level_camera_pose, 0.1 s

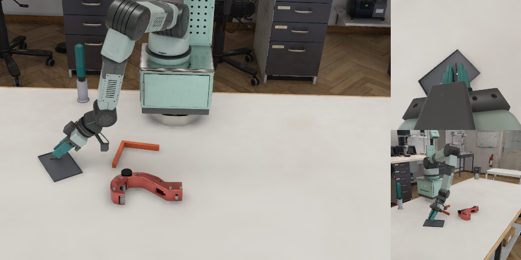R -394 1054 1406, -71 71 -2, -3 -1 100, 14. Camera 1091, 3 56 83, 100 -5 0
R402763601429571498497499600014

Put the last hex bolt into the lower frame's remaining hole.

R401765601429571498497500600014
